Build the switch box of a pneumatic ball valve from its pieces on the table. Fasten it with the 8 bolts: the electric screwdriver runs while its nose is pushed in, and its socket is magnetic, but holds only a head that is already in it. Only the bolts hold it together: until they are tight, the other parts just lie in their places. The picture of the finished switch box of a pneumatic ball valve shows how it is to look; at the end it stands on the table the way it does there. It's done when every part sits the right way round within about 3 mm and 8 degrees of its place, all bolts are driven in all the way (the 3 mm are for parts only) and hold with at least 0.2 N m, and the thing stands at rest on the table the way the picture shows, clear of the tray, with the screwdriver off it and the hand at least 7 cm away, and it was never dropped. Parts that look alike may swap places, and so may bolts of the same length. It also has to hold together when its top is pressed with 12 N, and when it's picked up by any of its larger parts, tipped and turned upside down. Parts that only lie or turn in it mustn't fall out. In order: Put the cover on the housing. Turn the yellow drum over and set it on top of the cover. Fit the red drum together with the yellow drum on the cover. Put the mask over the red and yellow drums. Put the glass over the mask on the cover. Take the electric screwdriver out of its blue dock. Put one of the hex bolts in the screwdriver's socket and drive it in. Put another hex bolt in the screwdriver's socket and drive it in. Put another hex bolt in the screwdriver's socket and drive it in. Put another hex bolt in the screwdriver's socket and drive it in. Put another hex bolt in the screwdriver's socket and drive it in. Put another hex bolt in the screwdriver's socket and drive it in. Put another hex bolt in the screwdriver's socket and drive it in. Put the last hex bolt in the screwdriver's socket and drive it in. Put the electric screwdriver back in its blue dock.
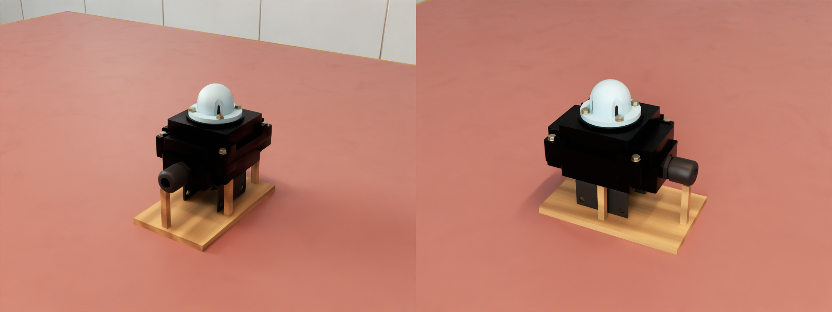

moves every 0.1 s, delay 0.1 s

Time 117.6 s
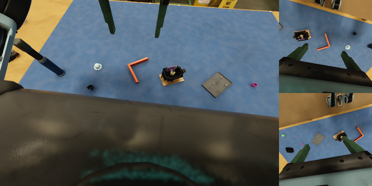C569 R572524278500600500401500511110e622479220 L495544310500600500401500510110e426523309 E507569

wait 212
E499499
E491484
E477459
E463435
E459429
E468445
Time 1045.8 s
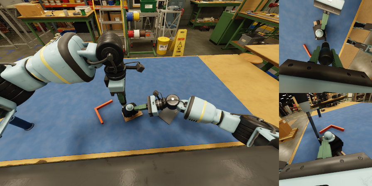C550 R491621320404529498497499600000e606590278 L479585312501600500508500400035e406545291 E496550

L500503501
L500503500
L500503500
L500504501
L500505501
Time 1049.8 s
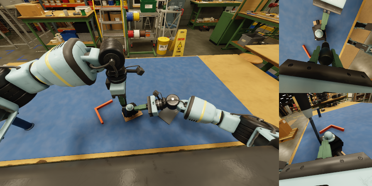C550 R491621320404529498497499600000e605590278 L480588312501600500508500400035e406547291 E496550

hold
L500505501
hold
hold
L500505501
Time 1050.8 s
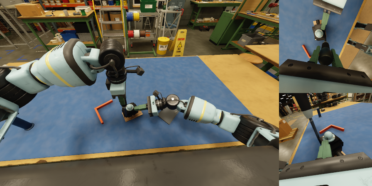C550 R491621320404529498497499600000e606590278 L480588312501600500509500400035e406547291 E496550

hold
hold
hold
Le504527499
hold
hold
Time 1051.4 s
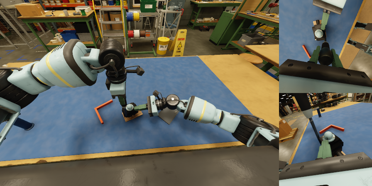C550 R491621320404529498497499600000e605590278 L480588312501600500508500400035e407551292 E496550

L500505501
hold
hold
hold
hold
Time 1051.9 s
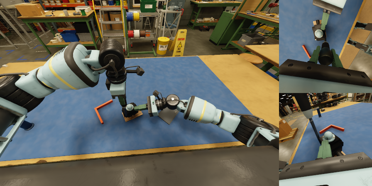C550 R491621320404529498497499600000e606590278 L480588312501600500508500400035e408553291 E496550

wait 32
L500504501
L500502501e497495499
L500497501e496489500
L500493500e497486500
R502504500 L500487500e498481501
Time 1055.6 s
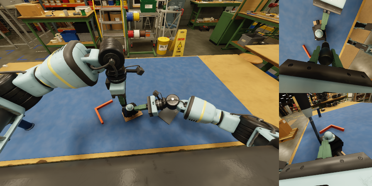C550 R491621320404529498497499600000e605590278 L479588312501600500508500400035e407551291 E496550

R504499500499500498514 L500477500e498473501
R512494501499500495509 L500475500e498471500
R523489502500500491500 L500474500e499470498
R536494503499501485500 L500480500
R546502503498501478500 L500487500
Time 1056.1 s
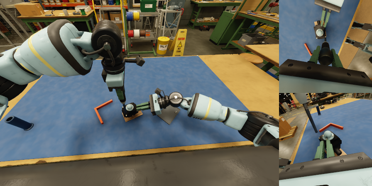C551 R497619320407536498497500600008e610583279 L479577312501600500508500400035e406538291 E496550

R551507504498501474500 L500494500
R552507505498501473500e517457504
R553510505498501472500 Le499497499
R553511506499502471500
R553511506499502471500
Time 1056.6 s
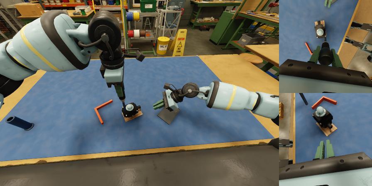C551 R523622323432574498501504600008e621561280 L479574312501600500508500400035e407535291 E496550

R552513505499502472500
R553513506499502471500
R552514504499502471500
R546515504500502474500
R538517504500502479500
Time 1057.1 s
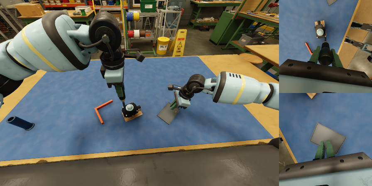C551 R552629326479598499508502600008e622553281 L479574312501600500508500400035e406535291 E496550

R524517502500501486500
R510515500
R502509500
R500504500
hold
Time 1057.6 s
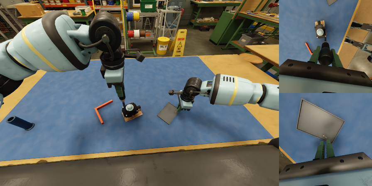C551 R563636327500600500510500600008e620554283 L479574312501600500508500400035e406535291 E496550

hold
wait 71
R500501499500500500492
R501504499
R502508498
R502512498
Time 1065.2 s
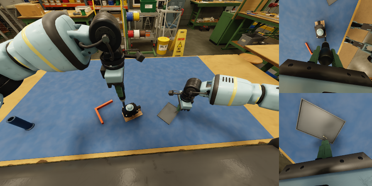C551 R563637327500600500510500600000e620554283 L479574312501600500508500400035e406535291 E496550

R502514498e498503502
R501512498
R500508499
R499505500
R499503500
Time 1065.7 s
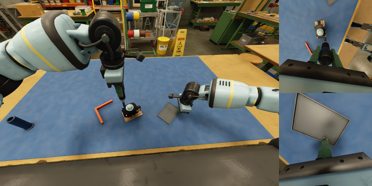C551 R564643326500600500510500600000e620556283 L479574312501600500508500400035e406535291 E496550

R498501500
R497501500
R495500501
R493500501
R491500501
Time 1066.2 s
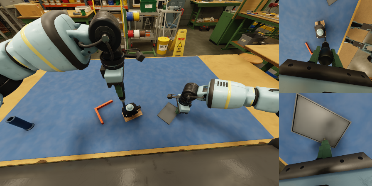C551 R563644326500600500509500600000e619556284 L479574312501600500508500400035e406535291 E496550

R490500501
R490500501
R492500501
R495500500
R497499500
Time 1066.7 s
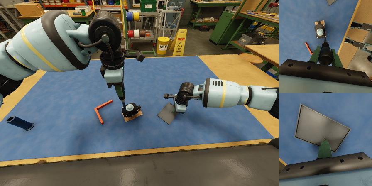C551 R558644327500600500510500600000e616557286 L479574312501600500508500400035e406535291 E496550

R498495500
R500489500500498500514
R504484502500490500510
R506483503500485500500
R505488502500486500500
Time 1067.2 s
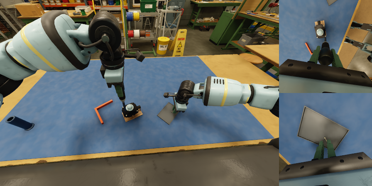C551 R558639327500600500503500600010e616555286 L479574312501600500508500400035e406535291 E496550

R504494502500489500500
R502498501
hold
hold
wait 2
R500500500500499500500
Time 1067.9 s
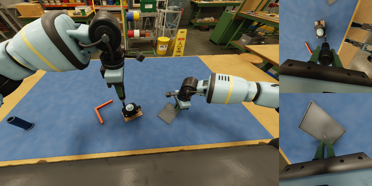C551 R559636328500600500487500599010e618554285 L479574312501600500508500400035e406535291 E496550

hold
hold
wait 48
R499502499
R498505499
R496509500
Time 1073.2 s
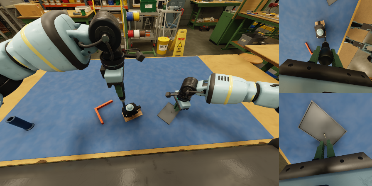C551 R559637328500600500487500599010e618554285 L479574312501600500508500400035e406535291 E496550

R495513500
R496514500
R498513500
R499510500e497502503
R500507500
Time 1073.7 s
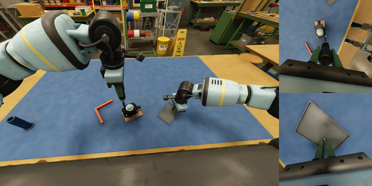C551 R557643327500600500487500599010e615557287 L479574312501600500508500400035e406535291 E496550

R500504500
R500503500
hold
R501501500500500500490
hold
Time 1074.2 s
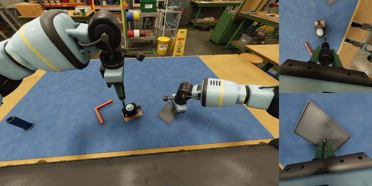C550 R557644327500600500487500599010e615557287 L479573312501600500508500400035e407535291 E496550

hold
hold
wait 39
R500498500 L503497501
R500493500 L506493503
R496485500499500503500 L515489507e514485503
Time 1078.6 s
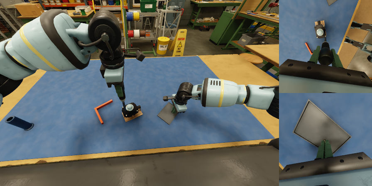C551 R557644327500600500486500599002e615557287 L480573312501600500508500400035e407535291 E496550

R490478499498500509500 L527486512e525476505
R481477498496499517500 L537485516
R472480497494498526500e510502489 L544485519
R466481499494498531500 L544487519501500499500
R465483500494499532500 L539495517
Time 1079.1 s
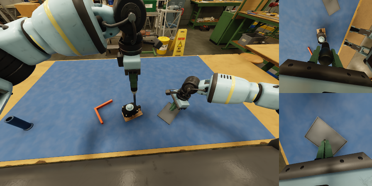C551 R549633326476597494485503599002e619555284 L495566319501600499508499400035e424526294 E496550

R465484498494498532500 L527505512
R465481500495499532500 L512509506
R465482499495499533500 L502510501
R464482499495499533500
R465482499495499532500
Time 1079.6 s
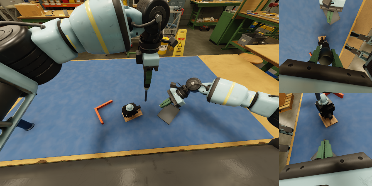C551 R530624326426565483480503598002e620567280 L507569325501600500508500400035e436527296 E496550

R466483498495499532500
R466485497495500528500
R467488497496500522500e479527501
R473492497498500514500
R482497497499500506500
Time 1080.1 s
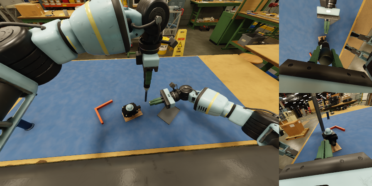C551 R512615325404517479478500598002e610584279 L507569325502600500508500400035e436527296 E496550

R491499498
hold
R499501499500500500500
R500501500
R500500500
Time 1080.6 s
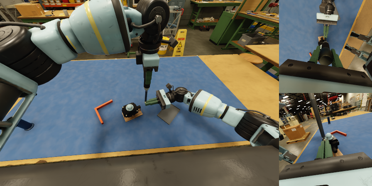C551 R507614324403512478478500598002e607586279 L507568324502600500508500400035e436527296 E496550

hold
hold
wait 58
L499501500
L499504500
L499506500
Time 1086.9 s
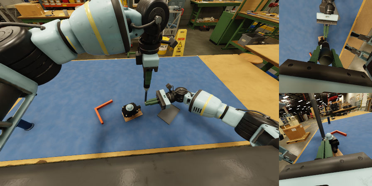C551 R507614324403512478478500598002e607586279 L507569325502600500508500400035e436527296 E496550

L500505500
L500504500
L500503500
L500502500
hold
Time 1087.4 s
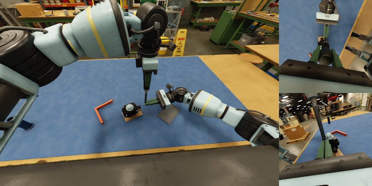C551 R507615324403512478478500598002e607586279 L507571325502600500508500400035e435528296 E496550

L500501501
R500498500
hold
L499501500
hold
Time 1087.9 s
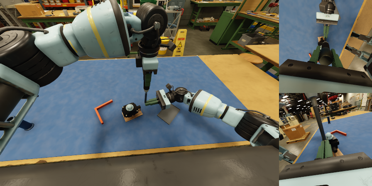C551 R507615324403512479478500598002e607586279 L507572325502600500508500400035e435528296 E496550

L499502499
L500502499
hold
L500502500
L500503500
L500506500
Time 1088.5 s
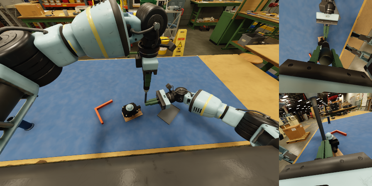C551 R507615324403512478478500598002e607586279 L507572325502600500508500400035e435528296 E496550

L500507500
L500507500
L501506500
hold
hold
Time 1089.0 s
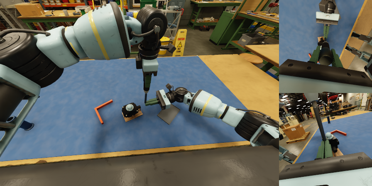C551 R507615324403513479479500598002e607586279 L507573325501600500508500400035e435529296 E496550

L501503500
hold
L501500500
L501498500
L501499500
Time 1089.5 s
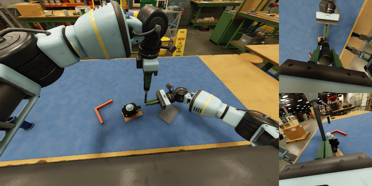C551 R507615324403512479479500598002e607586279 L507573325501600500508500400035e436529296 E496550

hold
L500501500
hold
hold
hold
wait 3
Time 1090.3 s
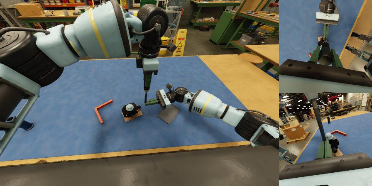C551 R507614324403512479478500598001e607586279 L507572325501600500508500400035e436529296 E496550

hold
hold
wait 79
R500499500500500501515
R500499500500500501511
hold
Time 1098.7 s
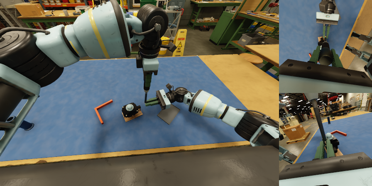C551 R507614324403511479478500598016e607586279 L507572325501600500508500400035e436529296 E496550

hold
hold
L500498500
L499497500
L496496499
R500501500500500500488 L493494498
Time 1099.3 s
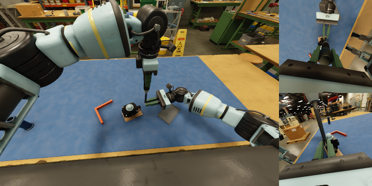C551 R507614324403511479478500598012e607586279 L507572325502600500508500400035e435529296 E496550

R500500500500501499500 L483497505
R502499499500502497500 L468503515
R495502495501506493500 L461511521
R483507490501512487500 L463517521
R476509488501513487500 L475518514
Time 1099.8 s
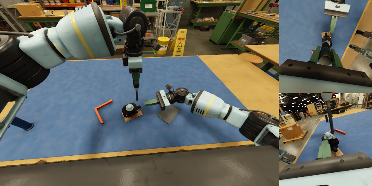C551 R505615323403519485485501599000e610585278 L493575331502600500508500400035e426530295 E496550

R475508491501509491500 L489514506
R478508495501505495500 L499509501
R482506498 L501506500
R487504499
R492502500 L500500500
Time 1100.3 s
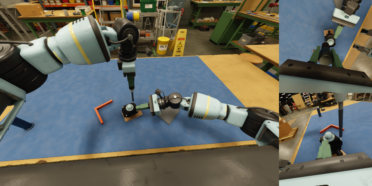C551 R493619319405531497497500600000e609581281 L488581333502600500508500400035e421534295 E496550

R496503500
R499504500 L500499500
R500505500
R500505500
R500505499
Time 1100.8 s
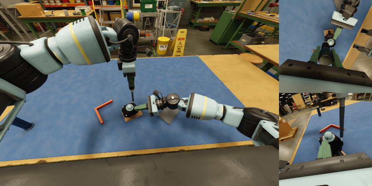C551 R492621320405531497497500600000e607583282 L488581334502600500508500400035e421535295 E496550

R500505500
R501506500
hold
hold
hold
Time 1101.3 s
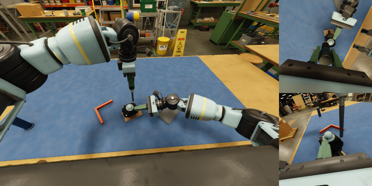C550 R491621320405530497497500600000e606584281 L488581334502600500508500400035e421535295 E496550

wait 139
L500501501
L500502501
hold
L500501500
L500501500
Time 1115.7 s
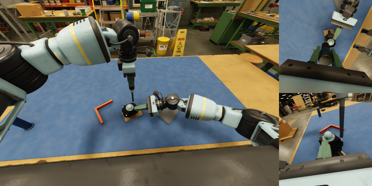C550 R492621320405530497497500600000e607584281 L488582334502600500508500400035e421535295 E496550

L500501501
L500501501
L500502501
hold
L499501500
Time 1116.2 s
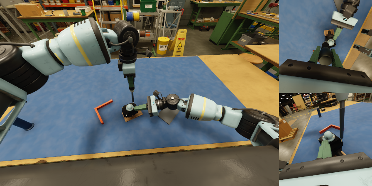C550 R492621320405530497497500600000e607584281 L488583334502600500508500400035e421535295 E496550

L500501500
L500501501
L500501501
L500501500
L500502500
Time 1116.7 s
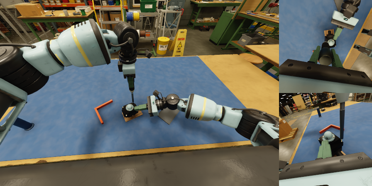C550 R492621320405530497497500600000e606584281 L488583334502600500508500400035e421536295 E496550

hold
L500501501
hold
hold
hold
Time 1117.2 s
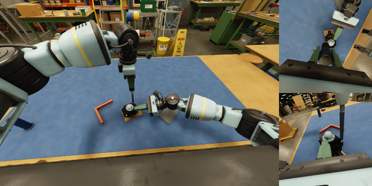C550 R492621320405530497497500600000e607584281 L488584334502600500508500400035e421536295 E496550

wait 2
Le500510501
Re500497503
hold
L500499501
hold
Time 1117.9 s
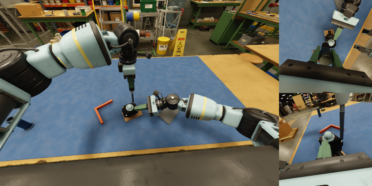C550 R492621320405530497497500600000e607584282 L488584334502600500508500400035e421538296 E496550

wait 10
L500501500
L500503500
L500504501
L500504501
L500503500
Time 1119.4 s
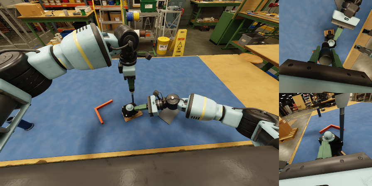C550 R492621320405530497497500600000e607584282 L488585334502600500508500400035e421539296 E496550

L500503500
L500504501
L499505501
hold
L500505501
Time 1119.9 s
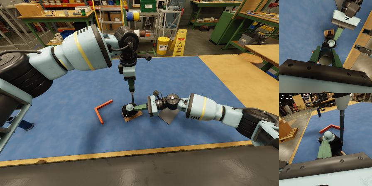C550 R492621320405530498497500600000e607584282 L488586334502600500508500400035e421540296 E496550

hold
hold
L499505501
hold
hold
